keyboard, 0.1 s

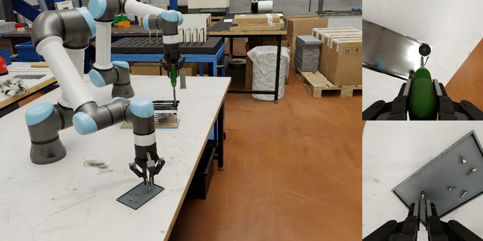R -146 660 1061, 0 100 0, -96 0 -27, 8. L -59 437 1686, 2 100 -1, 96 -1 27, 30. Camera 703, -2 38 92, 100 4 0

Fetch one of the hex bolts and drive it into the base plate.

L> f1 x30
